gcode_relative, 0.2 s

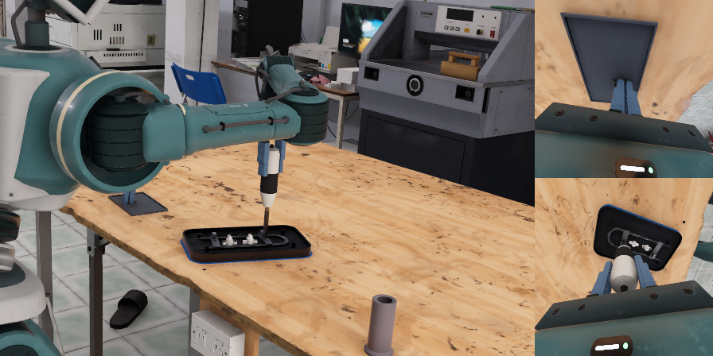R 520 -47 179, 0 1 -100, -99 -11 0, 37. L 414 352 17, 7 26 -96, -96 29 0, 2. Base. Camera -485 -1133 592, 65 71 -28, 75 -66 6

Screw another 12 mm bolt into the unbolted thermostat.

T1 G91 G1 X0.0 Y0.0 Z-0.4 A0.0 B0.0 C0.0 S0.1
T2 G91 G1 X0.0 Y0.0 Z0.0 A0.0 B0.0 C0.0 S2.6
